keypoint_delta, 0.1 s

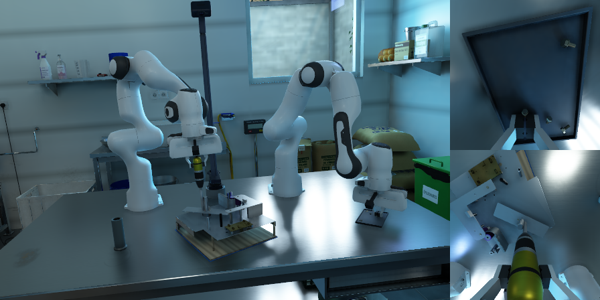R -124 301 1234, 5 100 -5, -99 4 -10, 35. L 585 557 1256, -1 100 0, -71 0 70, 3. Camera 572, -1 20 98, 100 6 0

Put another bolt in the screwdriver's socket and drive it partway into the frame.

R500504500488501500508500502 L500500500497500503503500497
